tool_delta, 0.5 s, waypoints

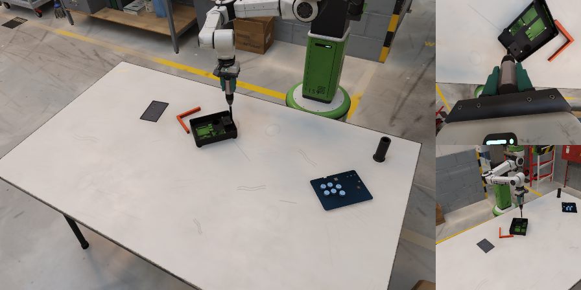R -34 885 1165, 0 100 0, -96 0 27, 33. Base. Camera 1897, -7 73 68, 100 9 0

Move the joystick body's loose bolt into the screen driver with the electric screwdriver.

R500500510500500530467
